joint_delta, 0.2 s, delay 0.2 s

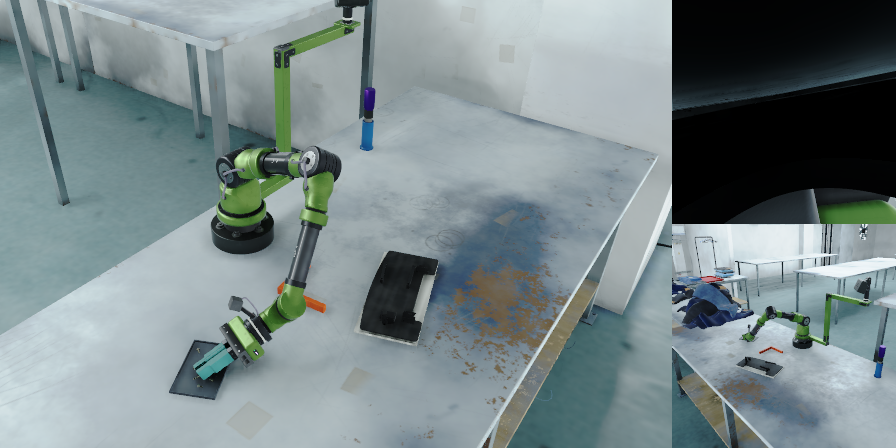R joints 5 64 -38 100 -74 46 -46, 275 -422 21, -36 -85 -38, 92 -39 1, 6. Camera 996 -1009 1005, -47 68 -56, 81 58 3

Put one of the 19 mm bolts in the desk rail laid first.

R494469493513501505476494
